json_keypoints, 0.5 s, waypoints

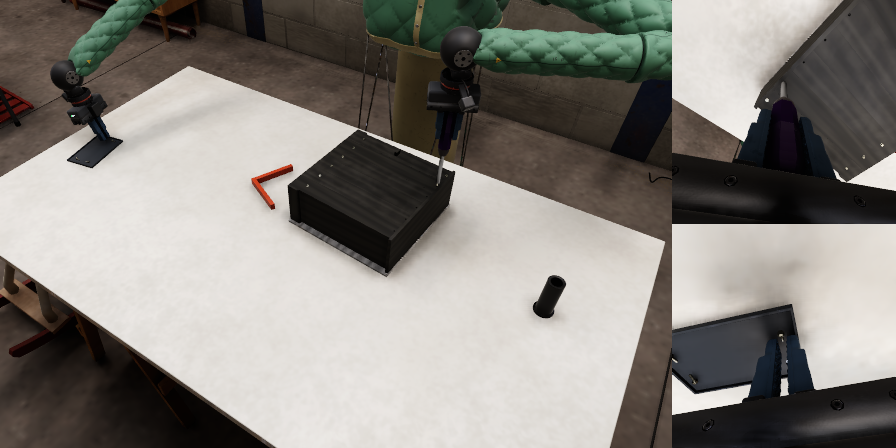R 780 -737 780, -5 23 -97, -98 -20 0, 8. L 551 313 1050, 0 0 -100, 43 -90 0, 27. Base. Camera 1524 628 1758, -59 -38 -71, -54 84 0
{"right": {"points": [785.8, -765.1, 896.3, 793.4, -734.2, 779.7, 765.7, -739.8, 779.8]}, "left": {"points": [551.2, 312.5, 1170.0, 561.3, 291.2, 1050.0, 540.9, 333.9, 1050.1]}, "base": [0.0, 0.0, 0.000]}

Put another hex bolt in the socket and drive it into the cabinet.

{"right": {"points": [785.7, -764.0, 892.7, 794.2, -732.7, 776.2, 766.0, -738.4, 776.2]}, "left": {"points": [553.7, 312.5, 1166.9, 561.5, 295.6, 1046.9, 545.3, 329.4, 1047.0]}}
